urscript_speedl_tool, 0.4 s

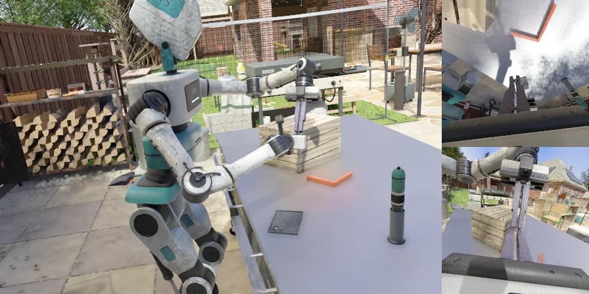R 258 408 1376, 44 16 88, 90 0 -45, 8. L 261 380 1383, -24 85 -47, 89 1 -45, 6. Base. Camera 1380, -3 29 96, 99 11 0

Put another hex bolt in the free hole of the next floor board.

speedl(in_tool([-0.006, 0.001, -0.022, 0.00, 0.00, 0.00]), a=5) # right
rq_move(224) # right
speedl(in_tool([-0.006, -0.004, -0.019, 0.00, 0.00, 0.00]), a=5) # left
rq_move(255) # left
set_base([0.000, 0.000, 0.000])
